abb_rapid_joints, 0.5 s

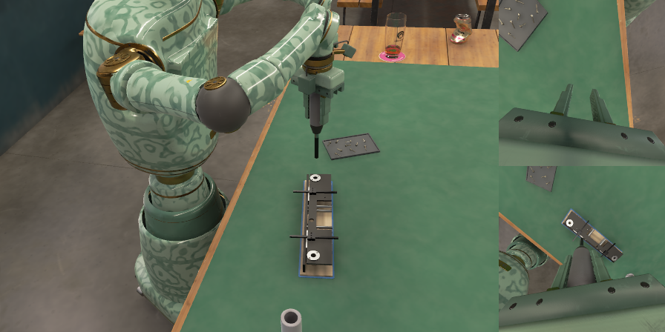R joints 110 33 -88 104 140 -118 52, 470 -127 274, 0 -1 -100, 87 -50 0, 33. L joints 74 72 -66 124 121 -115 148, 403 328 161, 0 0 -100, -87 50 0, 33. Torso joints 280. Base. Camera 616 -1026 856, -26 74 -62, 96 27 -9
T_ROB_R: MoveAbsJ [110.0,33.2,-87.5,104.3,140.2,-118.3,51.8], vmax, fine, tool0;
T_ROB_R: g_MoveTo 32.6;
T_ROB_L: MoveAbsJ [74.3,71.9,-66.5,123.9,121.0,-114.7,148.1], vmax, fine, tool0;
T_ROB_L: g_MoveTo 32.9;
Set_torso [280.2];
Set_base [0.0,0.0,0.0];

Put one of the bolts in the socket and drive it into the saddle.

T_ROB_R: MoveAbsJ [110.0,32.7,-87.4,103.9,140.2,-118.0,51.8], vmax, fine, tool0;
T_ROB_R: g_MoveTo 0.9;
T_ROB_L: MoveAbsJ [74.3,71.9,-66.5,123.9,121.0,-114.6,148.1], vmax, fine, tool0;
